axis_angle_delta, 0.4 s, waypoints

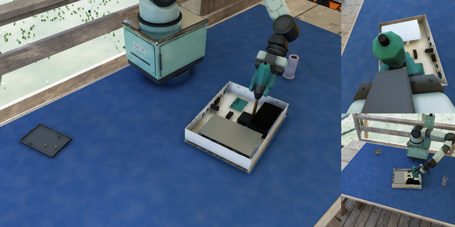R 422 37 137, 19 -73 -66, -97 -26 0, 38. Camera 876 -760 830, -55 49 -68, 67 74 0

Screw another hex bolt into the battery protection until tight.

position: 0.0 0.0 -0.2; rotation: 0.98 -0.18 0.10 0.4; gripper: 2.8
